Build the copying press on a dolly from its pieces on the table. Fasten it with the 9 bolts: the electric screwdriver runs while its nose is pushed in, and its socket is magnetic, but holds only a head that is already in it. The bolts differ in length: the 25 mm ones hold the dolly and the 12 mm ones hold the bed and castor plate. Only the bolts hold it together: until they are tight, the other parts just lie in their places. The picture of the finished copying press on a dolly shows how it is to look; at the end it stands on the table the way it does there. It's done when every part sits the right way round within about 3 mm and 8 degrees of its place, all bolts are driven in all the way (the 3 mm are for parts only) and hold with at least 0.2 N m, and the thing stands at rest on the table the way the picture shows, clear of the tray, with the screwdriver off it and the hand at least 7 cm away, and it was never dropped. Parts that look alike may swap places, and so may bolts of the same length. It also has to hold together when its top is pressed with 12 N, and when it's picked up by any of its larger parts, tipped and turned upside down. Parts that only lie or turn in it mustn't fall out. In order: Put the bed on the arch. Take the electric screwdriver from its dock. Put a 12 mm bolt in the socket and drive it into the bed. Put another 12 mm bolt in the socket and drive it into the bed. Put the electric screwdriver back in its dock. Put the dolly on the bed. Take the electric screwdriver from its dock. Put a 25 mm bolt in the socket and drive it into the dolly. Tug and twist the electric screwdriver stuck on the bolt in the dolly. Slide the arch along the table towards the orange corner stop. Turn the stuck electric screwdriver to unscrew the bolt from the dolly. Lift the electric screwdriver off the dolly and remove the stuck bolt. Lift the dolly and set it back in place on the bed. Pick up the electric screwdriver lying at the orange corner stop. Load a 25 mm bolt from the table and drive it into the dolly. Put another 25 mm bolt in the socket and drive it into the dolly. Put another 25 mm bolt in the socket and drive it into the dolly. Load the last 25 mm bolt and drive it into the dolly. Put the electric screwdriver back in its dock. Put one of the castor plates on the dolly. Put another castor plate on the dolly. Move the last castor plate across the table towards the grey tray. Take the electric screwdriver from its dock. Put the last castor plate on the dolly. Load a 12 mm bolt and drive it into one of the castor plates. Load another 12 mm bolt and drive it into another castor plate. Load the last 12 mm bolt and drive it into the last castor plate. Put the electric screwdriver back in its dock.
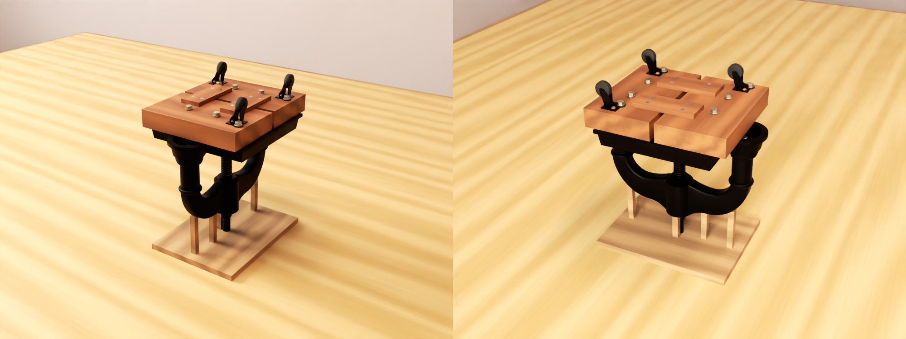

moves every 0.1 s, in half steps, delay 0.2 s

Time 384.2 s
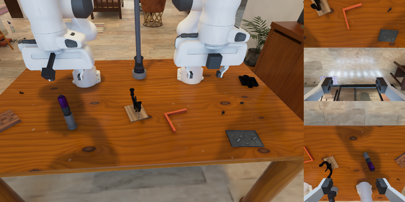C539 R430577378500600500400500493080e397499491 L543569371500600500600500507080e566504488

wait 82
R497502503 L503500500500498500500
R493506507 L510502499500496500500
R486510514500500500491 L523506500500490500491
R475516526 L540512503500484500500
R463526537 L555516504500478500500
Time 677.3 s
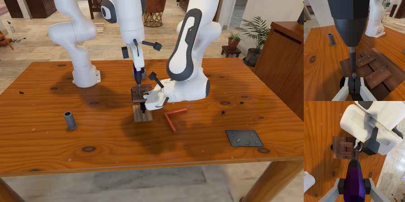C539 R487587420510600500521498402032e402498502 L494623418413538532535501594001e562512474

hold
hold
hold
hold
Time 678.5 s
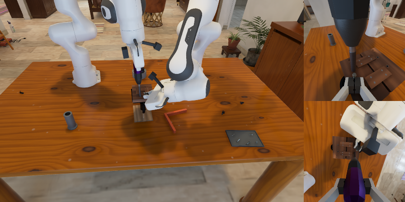C539 R487587420509600500521498402032e402498501 L494623418413538532535501594001e562512474

hold
hold
hold
hold
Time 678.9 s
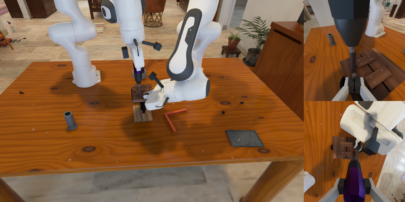C539 R487587420509600500521498402032e402498501 L494623418413538532535501594001e562512474

hold
hold
hold
hold
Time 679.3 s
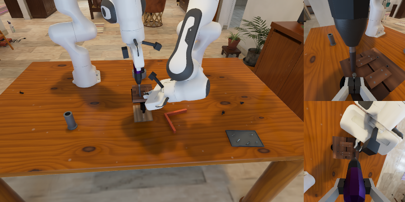C539 R487587420510600500521498402032e402498501 L494623418413538532535501594001e562512474

hold
hold
hold
hold
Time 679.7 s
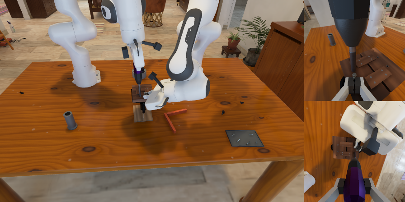C539 R487587420509600500521498402032e402498501 L494623418413538532535501594001e562512474

hold
hold
hold
R500492500501500501500
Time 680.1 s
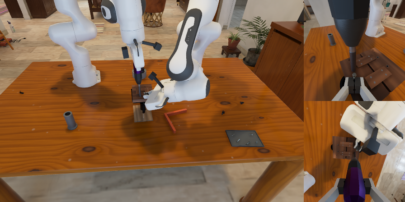C539 R487587420509600500521498402032e402498501 L494623418413538532535501594001e562512474

hold
R499490499500500500500
R499488499
hold
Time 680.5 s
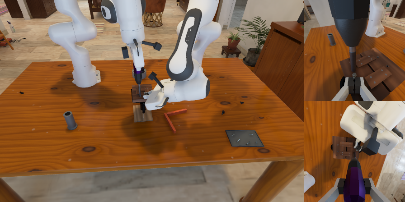C539 R487587420510600500521498402032e402498502 L494623418413538532535501594001e562512474

R499486499
R500484500
hold
R499484499500500500500
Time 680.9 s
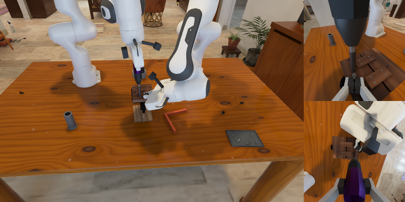C539 R486587420510600500521498402032e402498502 L494623418413538532535501594001e562512474

R496484496501500499500
hold
R500484494504500501500
R503484494503500503500
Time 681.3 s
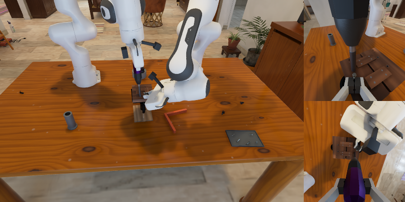C539 R486587420511599500521498402032e402498502 L494623418413538532535501594001e562512474

R503484497501500504500
R504484501
R503484503499500504500
R501484504497500503500
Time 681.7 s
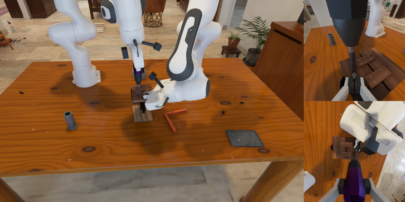C539 R487587420509600500521498402032e403498501 L494623418413538532535501594001e562512474

R499484504497500500500
R497484503499500499500
R496486501499500496500
R496484499500500497500
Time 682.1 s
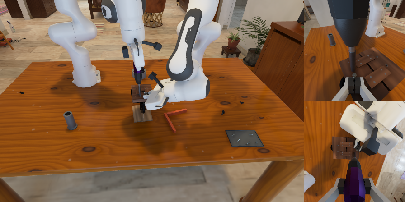C539 R487587420508600499521497402032e402498502 L494623418413538532535501594001e562512474

R497484497501500496500
R501484496503500497500
R503484494503500500500
R504484496504500501500
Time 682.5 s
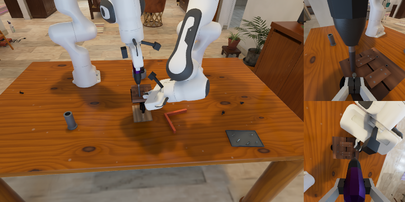C539 R486587420510599500521498402032e402498502 L493623418413538532535501594001e562512474

R506484497503500503500
R504484501500500503500
R504486504500500503500
R500486506499500501500
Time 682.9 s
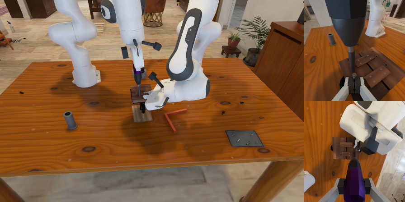C539 R487587419509600500521498402032e403498501 L494623418413538532535501594001e562512474

R499486507497500500500
R496486504499500499500
R497486503500500497500
R497486500
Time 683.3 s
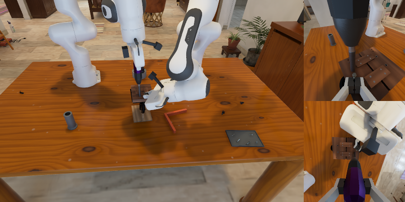C539 R487587420508600499521497402032e402498502 L493623418413538532535501594001e562512474

R500486497501500499500
hold
R501486499501500499500
R500486500
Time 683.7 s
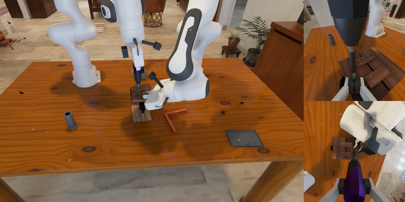C539 R486587420509600499521497402032e402498502 L493623418413538532535501594001e562512474

hold
hold
hold
hold
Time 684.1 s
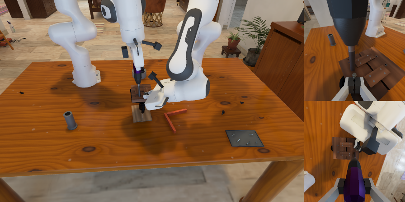C539 R486587420509600500521498402032e402498502 L494623418413538532535501594001e562512474

R500486500
hold
hold
hold
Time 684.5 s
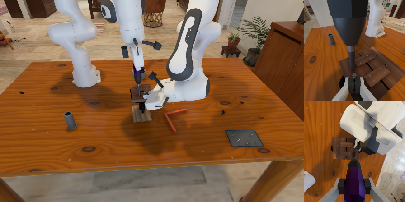C539 R486587420509600500521498402032e402498502 L494623418413538532535501594001e562512474

hold
hold
hold
hold
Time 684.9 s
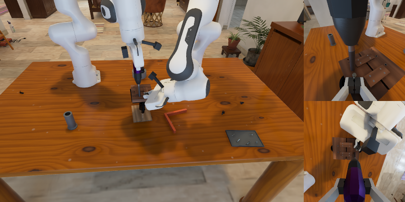C539 R486587420510600500521498402032e402498502 L494623418413538532535501594001e562512474

hold
hold
hold
hold
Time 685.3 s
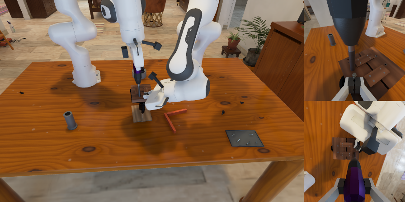C539 R486587420509600500521498402032e402498502 L494623418413538532535501594001e562512474

hold
hold
hold
hold
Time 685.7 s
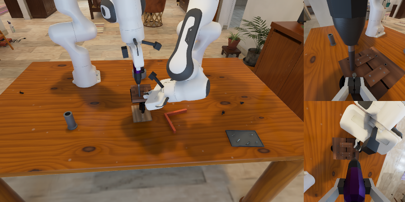C539 R486587420510600500521498402032e402498502 L494623418413538532535501594001e562512474

hold
hold
hold
hold
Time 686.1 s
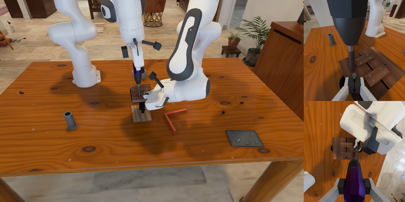C539 R486587420509600500521498402032e402498502 L494623418413538532535501594001e562512474

hold
hold
hold
hold
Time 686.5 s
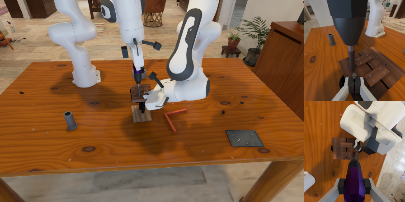C539 R486587420510600500521498402032e402498502 L494623418413538532535501594001e562512474

hold
hold
hold
hold
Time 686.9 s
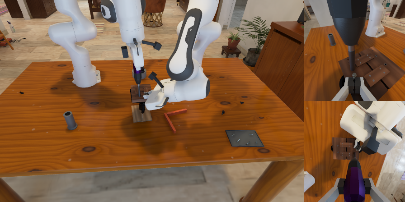C539 R486587420510600500521498402032e402498502 L494623418413538532535501594001e562512474

hold
hold
hold
hold
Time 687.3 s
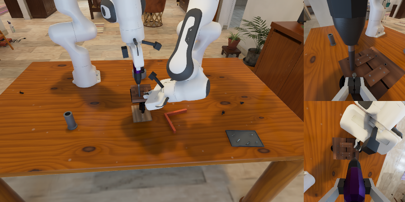C539 R486587420510600500521498402032e402498502 L494623418413538532535501594001e562512474

hold
hold
hold
hold
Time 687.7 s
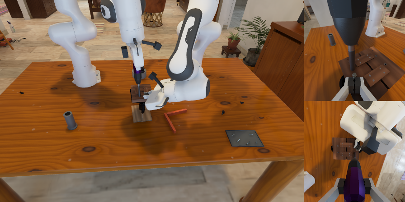C539 R486587420510600500521498402032e402498502 L494623418413538532535501594001e562512474

hold
hold
hold
hold
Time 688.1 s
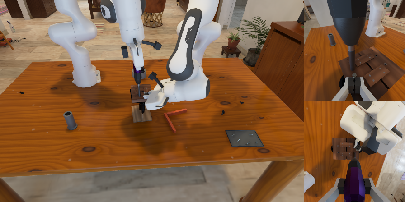C539 R486587420510600500521498402032e402498502 L494623418413538532535501594001e562512474

hold
hold
hold
hold
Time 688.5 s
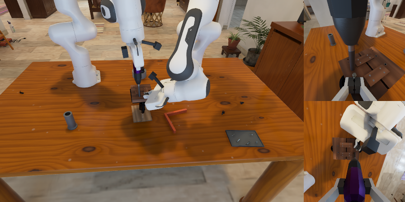C539 R486587420510600500521498402032e402498502 L494623418413538532535501594001e562512474

R500488500
R500490500
R500492500
R500494500
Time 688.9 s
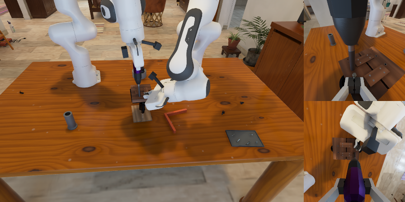C539 R486587420510600500521498402032e402498502 L494623418413538532535501594001e562512474

R499496501
R499496504
R499498504497500500500
R499498507496500499500
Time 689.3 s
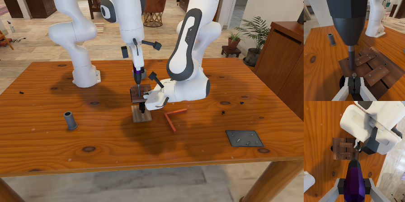C539 R486587420510600500521498402032e402498502 L494623418413538532535501594001e562512474

R497498509
R499498510494500500500
R499498510493500499500
hold
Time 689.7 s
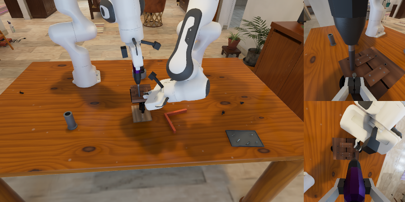C539 R486587420511599499521496402032e402498503 L494623418413538532535501594001e562512474

R499498507
hold
hold
hold
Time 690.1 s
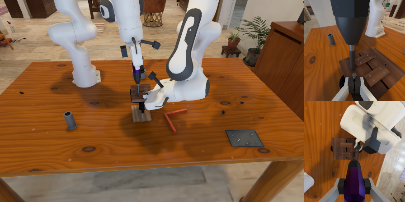C539 R486587421511599497521495402032e401498504 L493623418413538532535501594001e562512474

hold
hold
hold
hold
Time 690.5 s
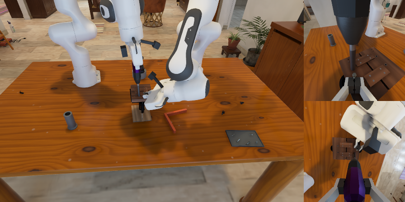C539 R486587421511599497521495402032e401498504 L493623418413538532535501594001e562512474

hold
hold
hold
hold
